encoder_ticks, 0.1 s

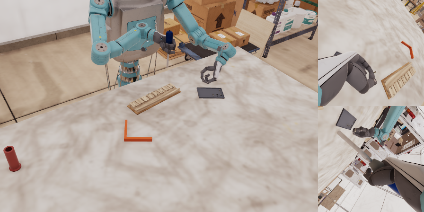R joints 76 29 -88 137 -19 -88 -8, 500 -50 297, 95 -31 -3, 31 95 0, 0, tips 37 63 103, 19 34 73, 6 33 72. L joints 48 17 -13 69 68 -91 37, 552 131 97, -48 -78 -41, -78 17 60, 0, tips 18 -40 106, 19 -53 108, 6 -43 70. Torso joints 259. Base. Camera 1548 -922 1060, -61 47 -64, 57 82 6
2914,2378,1049,3612,1834,1049,1960,0,37,63,103,19,34,73,6,33,72,2594,2245,1902,2829,2816,1012,2469,0,18,-40,106,19,-53,108,6,-43,70,259,0,0,2048

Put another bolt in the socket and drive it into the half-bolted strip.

2936,2292,1063,3569,1868,1017,1945,0,35,66,102,22,47,56,6,44,57,2501,2224,2008,2861,2940,1063,2377,0,18,-41,106,19,-51,107,6,-43,70,260,0,0,2048
